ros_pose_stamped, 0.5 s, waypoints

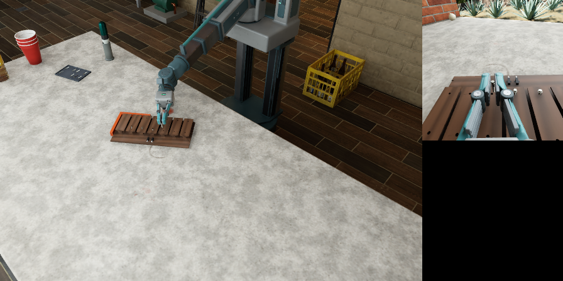R 843 244 66, 73 66 -20, 66 -75 -5, 6. Base. Camera 1465 1122 936, -52 -51 -68, -70 72 0
pose: {position: {x: 0.8425, y: 0.2440, z: 0.0660}, orientation: {x: -0.729, y: -0.259, z: -0.584, w: 0.245}}
gripper: {position: 0.0061}
base: {forward: 0.0000, left: 0.0000, turn_left: 0.000}

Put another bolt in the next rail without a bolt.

pose: {position: {x: 0.8426, y: 0.2510, z: 0.0570}, orientation: {x: -0.723, y: -0.259, z: -0.592, w: 0.244}}
gripper: {position: 0.0003}
